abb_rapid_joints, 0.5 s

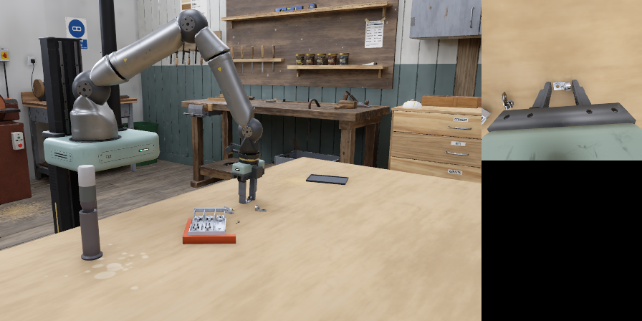R joints -34 55 -4 101 10 27 23, 470 263 13, -5 0 -100, 0 100 0, 41. Torso joints 570. Base. Camera 1290 -777 430, -62 76 -22, 78 63 0
MoveAbsJ [-33.7,54.8,-3.8,101.1,10.3,27.0,22.5], vmax, fine, tool0;
g_MoveTo 41.1;
Set_torso [569.7];
Set_base [0.0,0.0,0.0];

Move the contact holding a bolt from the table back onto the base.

MoveAbsJ [-33.7,55.0,-3.7,101.0,10.3,26.8,22.5], vmax, fine, tool0;
g_MoveTo 34.1;
